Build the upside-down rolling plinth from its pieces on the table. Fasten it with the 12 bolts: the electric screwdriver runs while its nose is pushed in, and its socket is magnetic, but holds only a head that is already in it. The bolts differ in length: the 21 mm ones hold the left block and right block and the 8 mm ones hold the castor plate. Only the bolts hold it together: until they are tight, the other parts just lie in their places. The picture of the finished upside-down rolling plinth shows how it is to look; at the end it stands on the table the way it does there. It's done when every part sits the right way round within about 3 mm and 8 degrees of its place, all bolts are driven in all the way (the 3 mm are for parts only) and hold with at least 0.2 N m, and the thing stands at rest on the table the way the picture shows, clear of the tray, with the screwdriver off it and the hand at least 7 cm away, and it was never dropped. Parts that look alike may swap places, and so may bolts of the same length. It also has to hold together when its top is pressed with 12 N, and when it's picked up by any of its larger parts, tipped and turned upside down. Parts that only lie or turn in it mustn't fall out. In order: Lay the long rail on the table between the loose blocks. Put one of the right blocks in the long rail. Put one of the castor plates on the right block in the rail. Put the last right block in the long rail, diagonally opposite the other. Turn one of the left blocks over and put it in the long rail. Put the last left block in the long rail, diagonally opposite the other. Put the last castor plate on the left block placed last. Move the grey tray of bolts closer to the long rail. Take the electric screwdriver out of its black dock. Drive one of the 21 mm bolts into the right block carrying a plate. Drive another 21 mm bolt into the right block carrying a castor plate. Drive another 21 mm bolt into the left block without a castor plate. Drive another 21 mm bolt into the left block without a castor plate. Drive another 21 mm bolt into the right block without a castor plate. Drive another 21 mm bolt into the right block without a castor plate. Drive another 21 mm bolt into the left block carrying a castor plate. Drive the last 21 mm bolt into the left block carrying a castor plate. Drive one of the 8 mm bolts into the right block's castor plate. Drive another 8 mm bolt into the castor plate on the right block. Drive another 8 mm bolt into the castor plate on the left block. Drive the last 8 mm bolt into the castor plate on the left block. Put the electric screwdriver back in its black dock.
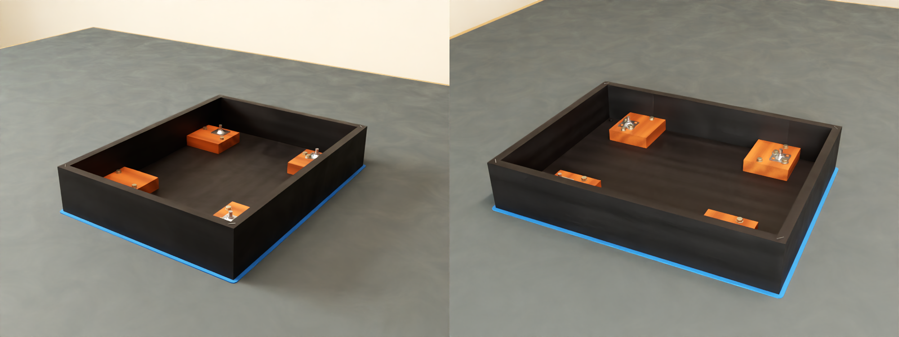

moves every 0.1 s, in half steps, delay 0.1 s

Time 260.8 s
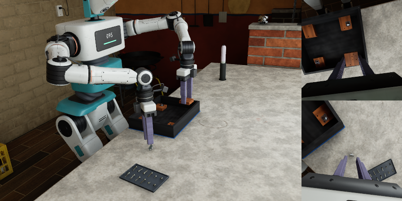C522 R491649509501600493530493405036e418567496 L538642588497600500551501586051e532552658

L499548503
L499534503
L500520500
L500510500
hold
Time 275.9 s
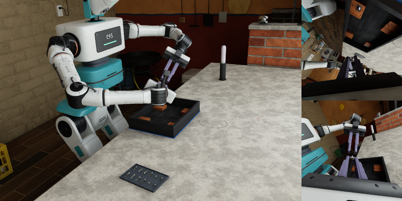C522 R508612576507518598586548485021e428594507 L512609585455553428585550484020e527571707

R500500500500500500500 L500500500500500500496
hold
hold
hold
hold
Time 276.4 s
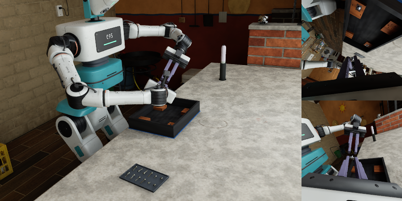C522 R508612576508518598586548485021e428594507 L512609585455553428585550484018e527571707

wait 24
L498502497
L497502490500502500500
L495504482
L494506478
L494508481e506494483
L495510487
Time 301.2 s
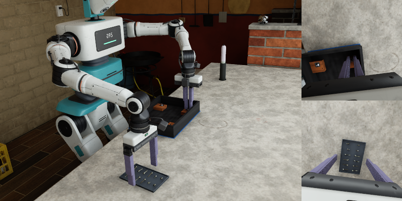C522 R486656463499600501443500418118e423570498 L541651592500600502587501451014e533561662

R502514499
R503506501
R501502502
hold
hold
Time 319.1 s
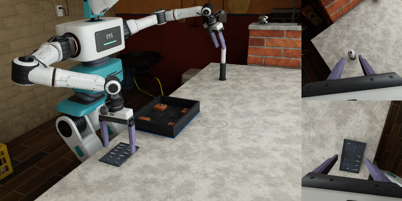C522 R463650503501600501408501539112e390563493 L608603716538590522549501413057e513552728

R504484503500450500460
R505496502501442502460
R507500501501438502460
R507500501500438500460
R506500503499438498460
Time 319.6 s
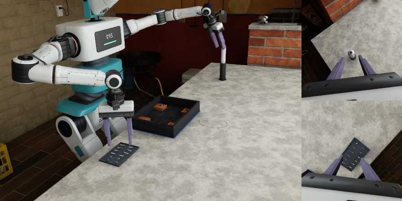C522 R464647504500600501401500487051e391563493 L608603716538590522549501413057e513552728

R506500503500438500469
R505500502500438500500
R505500502500438500500e504494500
R505500502500438500500
R504502500500438500500
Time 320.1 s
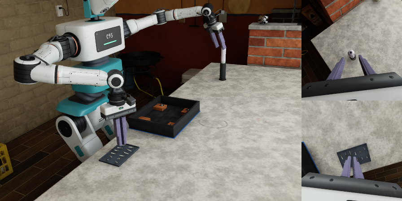C522 R465647504499600501425500433009e393562493 L608602716538590522549501413057e513551728

R505502502500438500500
R507500501500438500500
R505500502500438500500
R505500502500438500500
R504500503500438500500
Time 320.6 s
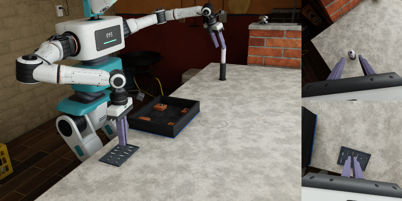C522 R466647504499600500476500403009e394563493 L608603716538590522549501413057e513551728

R503500501502438499500e502494499
R504502503502436499500
R505500502500436500500
R505500502500438500500
R504500500500438500500
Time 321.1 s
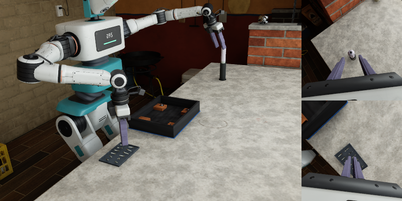C522 R467647504499600500536500407009e396563493 L608603716538590522549501413057e513552728

R505500502500438500500
R507500501500438500500
R505500502500438500500e506494499
R503500501500438500500
R504498503500438500500
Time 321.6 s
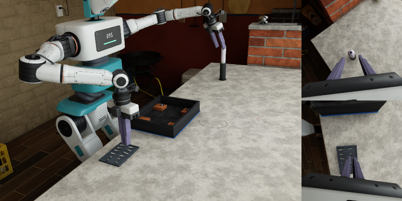C522 R469647504499600499583500444009e397562493 L608603716538590522549501413057e513552728

R504500503500438500500
R505500502500438500500
R505500502500438500500
R505502502500436500500
R505502502500436500500
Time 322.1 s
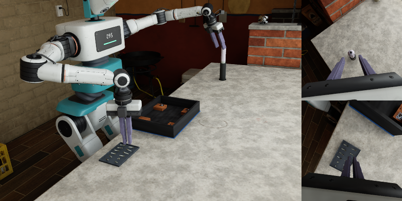C522 R470647504500600499600500501009e398563493 L608603716538590522549501413057e513552728

R505502502500438500500e507494501
R505500502500438500500
R504500500500438500500
R503502501500440500500
R504502503500442500500
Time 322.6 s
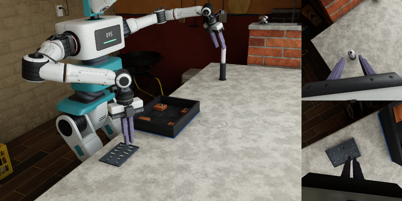C522 R472647505501600499582500557009e400562493 L608603716538590522549501413057e513551728

R504504503500448500500
R504506503500460500500
R503508501500472500500
R502508499500484500500
R500506500500492500500
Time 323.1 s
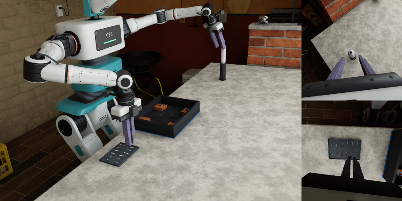C522 R473649505501600500554500584009e401563493 L608603716538590522549501413057e513551728

hold
hold
hold
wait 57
L503504501
L506512503
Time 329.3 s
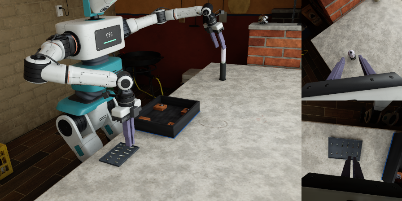C522 R473650505501600500552500586009e401563493 L608603717538590522549501413057e513551728

L510526506
L515538510
L519546510
L521548509
L521546509
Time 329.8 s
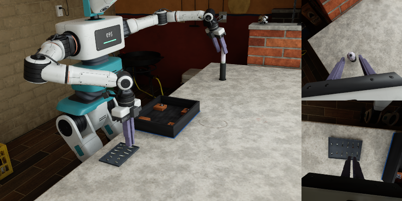C522 R473650505501600500552500586009e401563493 L613613719537590522549501413057e515553725

L519542510500498500500
L516534507
L512526505
L508518502
L504510500
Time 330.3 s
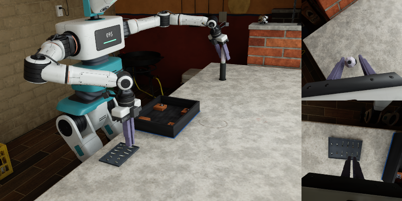C522 R473650505501600500552500586009e401563493 L617622721537590523550502413057e518555722

L503504501
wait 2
L500500500500500500460
L500500500500500500460
L500500500500500500460
L500500500500500500460
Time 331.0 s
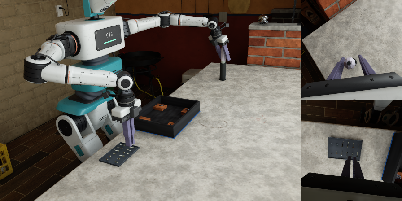C522 R473650505501600500552500586009e401563493 L617623721537590523550501413036e519555722

L501500497500502500472
hold
hold
hold
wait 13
R500504500
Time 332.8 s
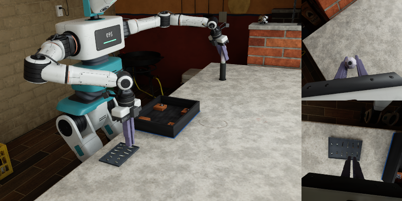C522 R473650505501600500552500586009e401563493 L617623721537590523549502413028e519555721

R498510501
R498518501
R497526504
R497526502
R498520501
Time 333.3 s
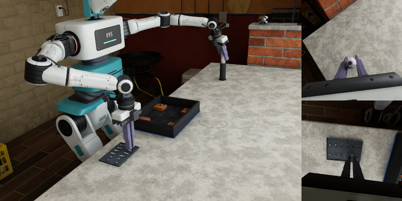C522 R473655506501600500552500586009e401565493 L617623721537590523549502413028e519555721

R498514501
R500508500
R500504500
hold
hold
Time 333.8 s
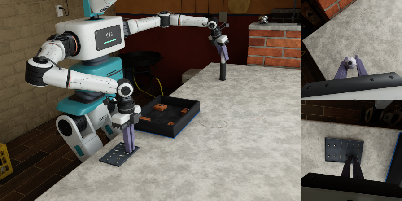C522 R473657506501600500552500586009e402566493 L617623721537590523549502413028e519555721

R500500500500500500503
R500500500500500500503
R500500500500500500503
R502500499500500500496
hold
R500500500
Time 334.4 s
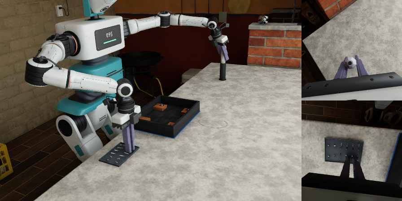C522 R473657506501600500552500586012e402566493 L617623721537590523549502413028e519555721

hold
hold
hold
R498500501
hold
R497500499
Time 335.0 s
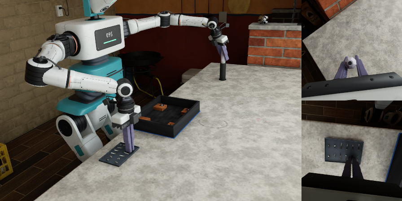C522 R472657506501600500552500586006e401566493 L617623721537590523549502413028e519555721

R497502499
R498506501
R500508500
hold
hold
R499502498500500500494
